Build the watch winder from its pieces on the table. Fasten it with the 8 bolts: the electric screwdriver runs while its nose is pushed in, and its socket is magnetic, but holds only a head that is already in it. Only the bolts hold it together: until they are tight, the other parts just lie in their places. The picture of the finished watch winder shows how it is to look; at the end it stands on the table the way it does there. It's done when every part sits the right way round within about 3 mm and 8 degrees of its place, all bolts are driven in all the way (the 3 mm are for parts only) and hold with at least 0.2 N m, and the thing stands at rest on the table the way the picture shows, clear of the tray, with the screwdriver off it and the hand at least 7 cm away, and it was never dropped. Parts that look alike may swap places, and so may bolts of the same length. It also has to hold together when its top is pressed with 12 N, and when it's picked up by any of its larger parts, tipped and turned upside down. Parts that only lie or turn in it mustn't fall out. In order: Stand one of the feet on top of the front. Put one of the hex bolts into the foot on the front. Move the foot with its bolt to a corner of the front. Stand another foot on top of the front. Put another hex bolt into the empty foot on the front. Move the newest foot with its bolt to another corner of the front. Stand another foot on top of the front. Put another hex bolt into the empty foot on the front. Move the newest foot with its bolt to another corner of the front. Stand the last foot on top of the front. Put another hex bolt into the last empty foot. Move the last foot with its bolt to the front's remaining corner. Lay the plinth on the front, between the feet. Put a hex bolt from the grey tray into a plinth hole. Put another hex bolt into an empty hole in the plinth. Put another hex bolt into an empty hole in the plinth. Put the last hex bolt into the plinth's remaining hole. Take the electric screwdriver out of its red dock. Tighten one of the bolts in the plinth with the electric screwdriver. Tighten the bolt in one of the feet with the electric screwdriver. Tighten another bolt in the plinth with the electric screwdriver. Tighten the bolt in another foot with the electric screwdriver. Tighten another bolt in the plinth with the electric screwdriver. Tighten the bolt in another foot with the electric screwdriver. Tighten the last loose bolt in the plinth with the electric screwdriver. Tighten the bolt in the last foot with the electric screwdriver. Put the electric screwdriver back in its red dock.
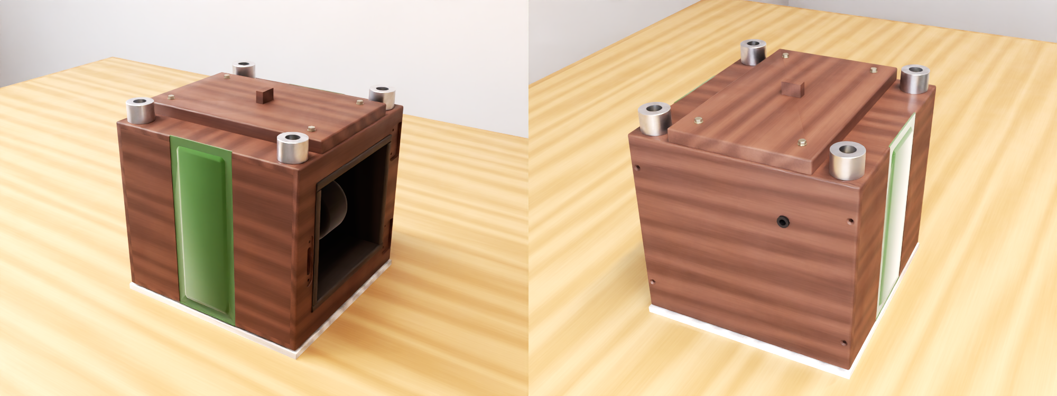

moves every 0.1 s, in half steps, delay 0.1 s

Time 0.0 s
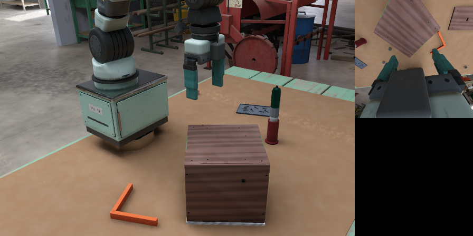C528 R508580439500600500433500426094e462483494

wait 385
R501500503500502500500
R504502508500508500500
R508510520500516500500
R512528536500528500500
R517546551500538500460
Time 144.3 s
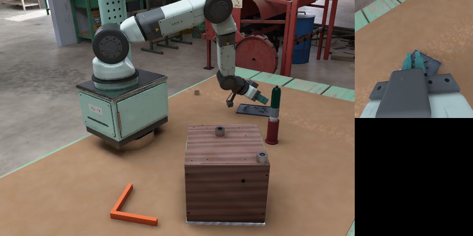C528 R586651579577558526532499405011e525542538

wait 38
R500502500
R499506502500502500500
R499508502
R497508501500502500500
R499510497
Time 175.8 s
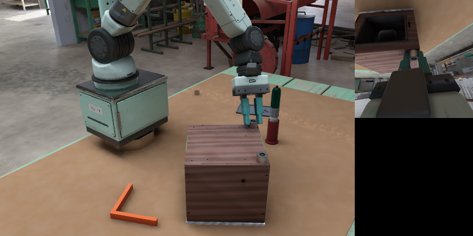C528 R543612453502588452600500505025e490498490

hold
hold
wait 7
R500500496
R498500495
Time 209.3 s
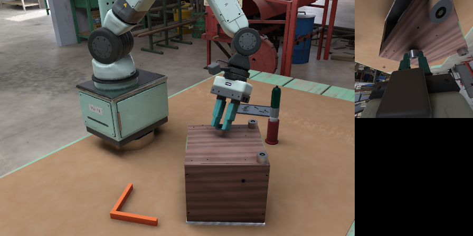C528 R518610445465585461574500433025e494497499

R502504501474500524500
R502506501483500517500
R500506500491500507500
hold
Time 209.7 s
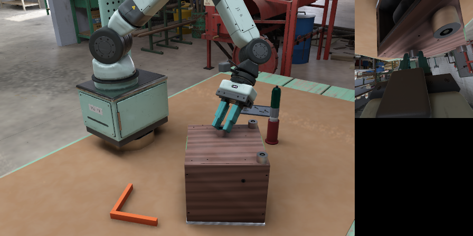C528 R519611445453571448574500433025e504505507

hold
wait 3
R500504500
R499508502
R499512502
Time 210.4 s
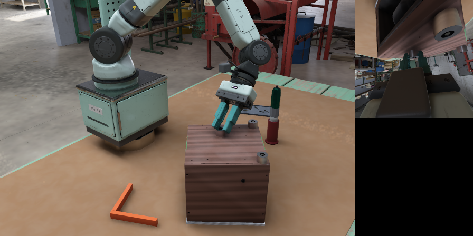C528 R518611445453571447574499433025e505506507

R500500500
hold
hold
hold
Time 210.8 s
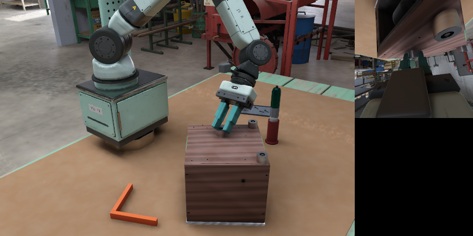C528 R518611445453571447574499433025e505506507

hold
hold
R500500500500500500515
R499500502499500502509
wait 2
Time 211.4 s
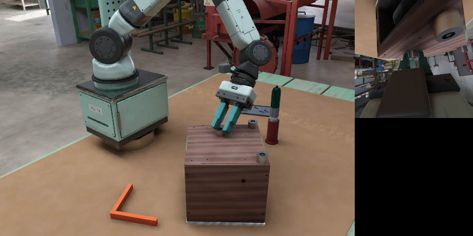C528 R518611445453570447574500433035e505506507

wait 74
R500490500
R500472500
R502460505500504500500
R509466516502514501500
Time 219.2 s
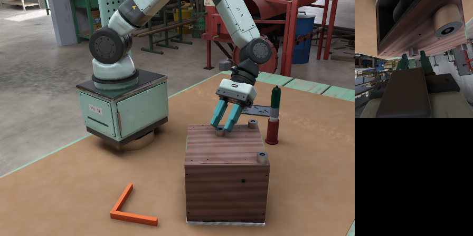C528 R518608445453570447574500433034e504505508

R518478532500526500500
R525492552500542500500
R534502570500552500476
R536510575500556500500
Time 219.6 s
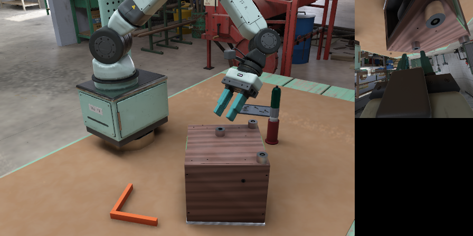C528 R522603452444571457561500421034e505505508

R537514578500556500500
R536518580500558500500
R536520580502556501500
R536522580501556498500
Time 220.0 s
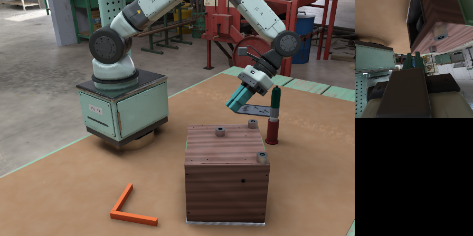C528 R529606468432571482524499403010e512514508

R536524582500556494500
R537526584500556487500
R538526582498552482500
R538526582495552479500
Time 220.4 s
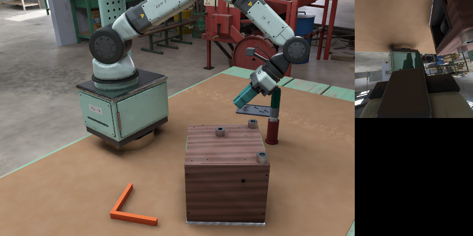C528 R537611486433574510485500401010e516520507

R539526585490552475500
R538526580486548474500e483466539
R538528582483546470500
R535530583480544469500
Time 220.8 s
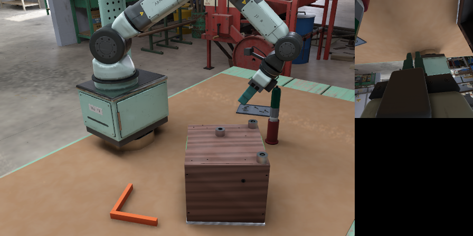C528 R545616503453585526451499413010e513516512

R537528584475540469500
R541528586471536468500
R541530586469532469500
R536532586466528470500
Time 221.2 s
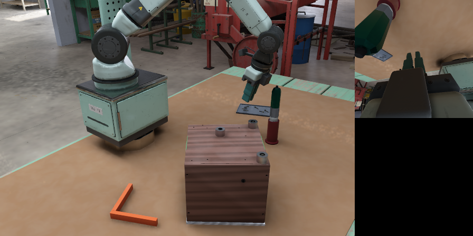C528 R553623521481596519427499432010e509509526

R537532590462524471500
R537534590459520472500
R538534587457514473500
R537532584457508473500e455576671
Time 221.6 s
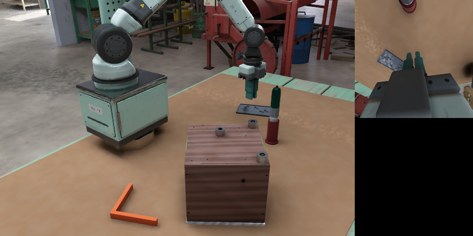C528 R561629539503600495416499446010e505511551

R534530585457504473500
R533532585457500473500
R532536580454500474500
R531540582454500474500
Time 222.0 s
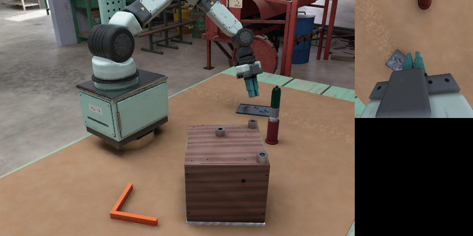C528 R568636557520591465413500450010e494530585

R530540580456498475500
R530542575458498476500
R524540560465500479500e486630514
R515540546474500484500
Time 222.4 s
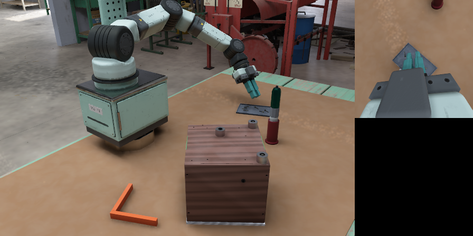C528 R575644574535571439413500450010e484562602

R511532528483500489500
R506522513489498494500
R502514505
hold
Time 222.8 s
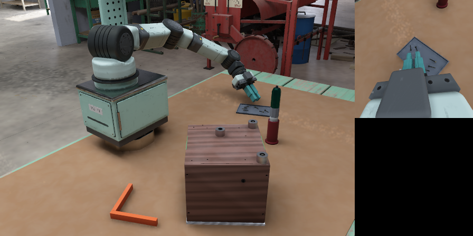C528 R577651581541558429413500450010e484579601

R500502500
hold
hold
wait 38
R500502500500498500500
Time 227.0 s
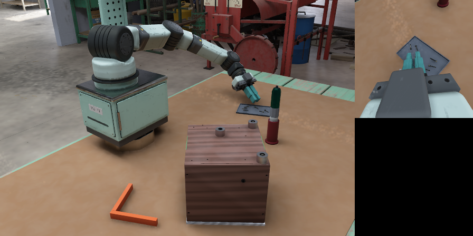C528 R577652581541558430414500449010e484580601

R500506500500496500500
R500508500
R500510500
R500510500
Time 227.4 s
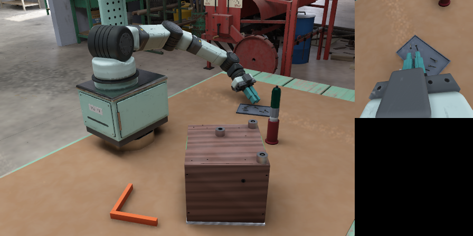C528 R577653581543558430415500448010e483580601

R500510500500498500500
R500510500
R500510500
R501510498
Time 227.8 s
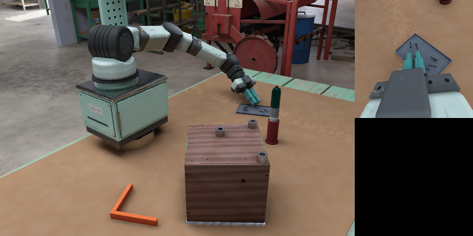C528 R577655581543558431415500447010e483582601

R501510498
R500510500
R500510500
R499510502
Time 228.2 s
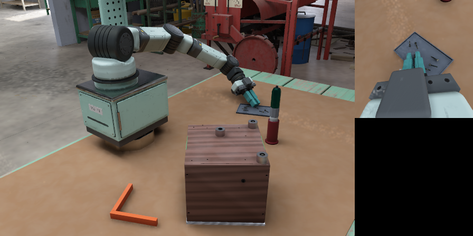C528 R577657581543558431415500447010e484583600

R497510501
hold
R500500500
R501500498
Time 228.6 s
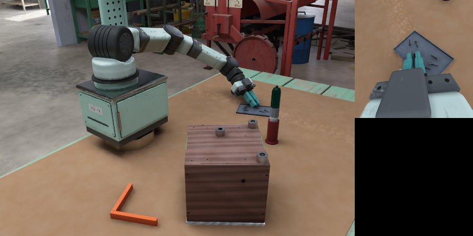C528 R577658581543557431415500447010e484584600

hold
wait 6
R499500502
hold
hold
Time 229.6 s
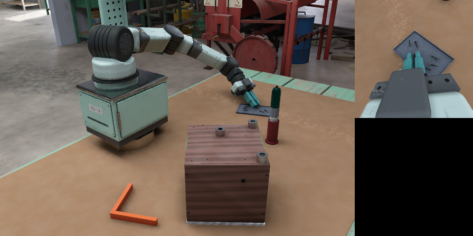C528 R577658581543558431415500447010e484584600

hold
hold
R500500500500500500490
hold
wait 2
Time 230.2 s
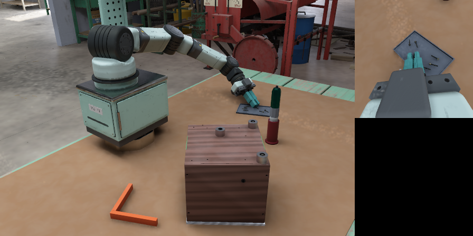C528 R577658581543558431415500447007e484584600

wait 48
Re505494498
Re510488497
Re512484496
R499492497
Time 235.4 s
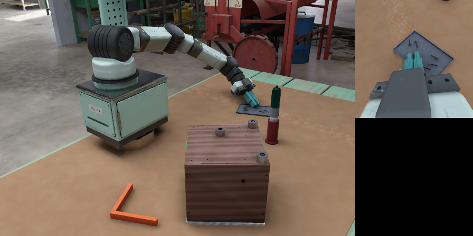C528 R577658581543557431415500447006e485583599

R498482495
R492472480505494504500
R484464458511488506500e480408520
R474460439515484510500e487374512
